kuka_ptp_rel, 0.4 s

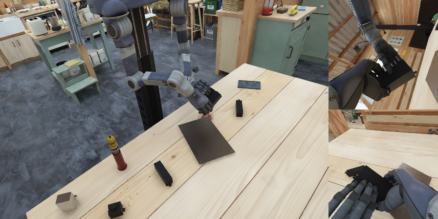R joints -15 10 4 93 22 -71 25, 471 -21 899, -18 57 -80, 97 -1 -23, 66, tips 15 7 125, 21 88 126, 4 89 125, -12 89 122, -28 87 109. L joints -58 -14 14 77 -150 -46 120, 453 16 917, 96 -2 -27, -20 59 -78, 35, tips 15 -20 124, 21 -70 125, 4 -70 125, -13 -70 122, -28 -68 109. Torso joints 676. Base. Camera 1007 -695 1562, -63 47 -62, 66 74 -12

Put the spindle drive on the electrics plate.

R: GRIP(51.8)
L: GRIP(50.3)
L: SET_thumb({thumb_x 0.6, thumb_y 13.0, thumb_z -0.3})
L: SET_index({index_x 0.2, index_y -12.0, index_z 0.5})
L: SET_middle({middle_x -0.1, middle_y -11.0, middle_z 0.3})
L: SET_ring({ring_x -0.1, ring_y -10.9, ring_z 0.2})
L: SET_little({little_x 0.1, little_y -12.3, little_z 0.0})
